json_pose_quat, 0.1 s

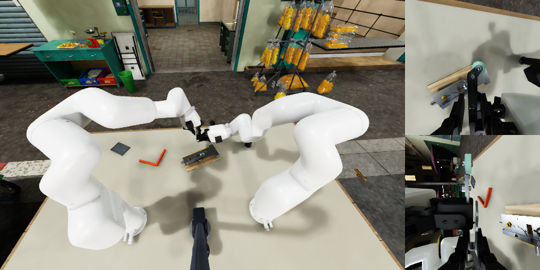R 423 -36 192, 0 95 -31, 0 -31 -95, 13. L 469 -9 209, 0 -32 -95, -1 -95 32, 27. Camera -83 -6 805, 65 -5 -76, -8 -100 0
{"right": {"position": [0.423, -0.036, 0.192], "rotation": [0.589, -0.808, -0.001, 0.000], "gripper": 0.013}, "left": {"position": [0.469, -0.009, 0.209], "rotation": [0.160, 0.987, -0.006, 0.002], "gripper": 0.027}}

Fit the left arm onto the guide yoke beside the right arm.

{"right": {"gripper": 0.008}, "left": {"gripper": 0.008}}
